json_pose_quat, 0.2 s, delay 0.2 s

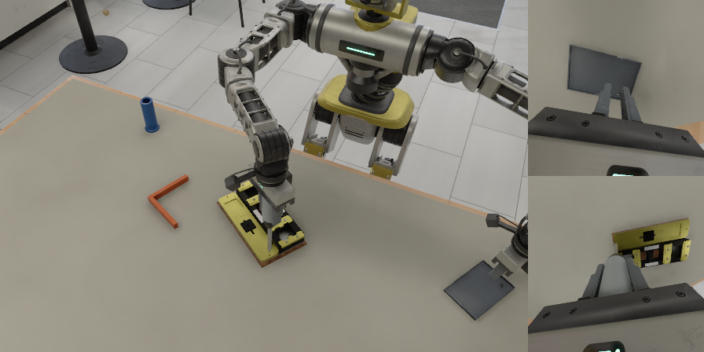R 560 -35 955, 0 0 -100, -50 -87 0, 38. L 385 479 825, -5 -12 -99, -88 47 -1, 18. Base. Camera 1163 249 1799, -61 -30 -74, -45 89 0
{"right": {"position": [0.560, -0.035, 0.955], "rotation": [0.001, 0.966, -0.259, 0.001], "gripper": 0.038}, "left": {"position": [0.385, 0.479, 0.825], "rotation": [0.052, 0.511, -0.857, 0.038], "gripper": 0.018}, "base": [0.000, 0.000, 0.000]}

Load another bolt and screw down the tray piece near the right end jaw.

{"right": {"position": [0.560, -0.035, 0.957], "rotation": [-0.001, 0.966, -0.259, 0.001], "gripper": 0.028}, "left": {"position": [0.384, 0.513, 0.801], "rotation": [0.001, 0.510, -0.860, -0.003]}}
